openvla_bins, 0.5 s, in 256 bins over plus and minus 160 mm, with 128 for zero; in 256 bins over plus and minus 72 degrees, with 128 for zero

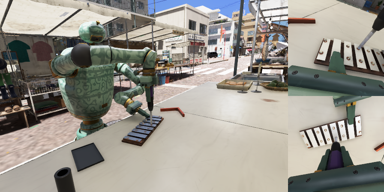R 31 13 766, 6 97 25, 44 -25 86, 29. L 20 119 895, 82 51 -27, -43 24 -87, 0. Base. Camera 374, -5 -97 -25

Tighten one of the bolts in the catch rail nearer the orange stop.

128 129 128 128 128 128 43 128 128 128 128 128 128 0 128 128 128
